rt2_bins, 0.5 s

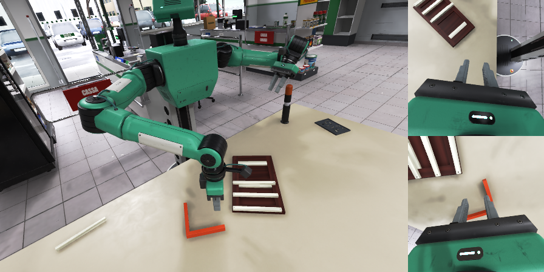R 683 -307 111, -1 0 -100, 78 -63 -1, 36. L 473 228 278, -7 -58 -82, -99 12 0, 32. Base. Camera 1031 -543 643, -71 44 -55, 59 80 -11

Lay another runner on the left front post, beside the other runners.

0 105 38 123 128 128 180 126 128 127 128 128 128 128 182 128 128 128
